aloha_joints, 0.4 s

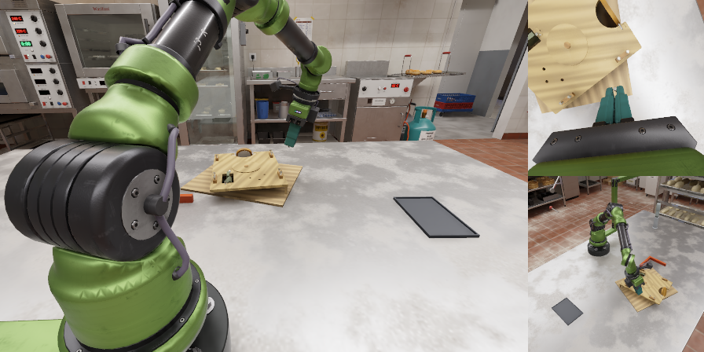R joints 18 48 -21 68 14 78 41, 512 -220 102, 22 22 -95, 92 -36 13, 6. Camera -174 -122 314, 90 -2 -43, -3 -100 -1
[0.314, 0.830, -0.369, 1.194, 0.247, 1.367, 0.712, 0.06]

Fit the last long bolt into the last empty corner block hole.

[0.311, 0.904, -0.244, 1.108, 0.302, 1.516, 0.668, 0.06]
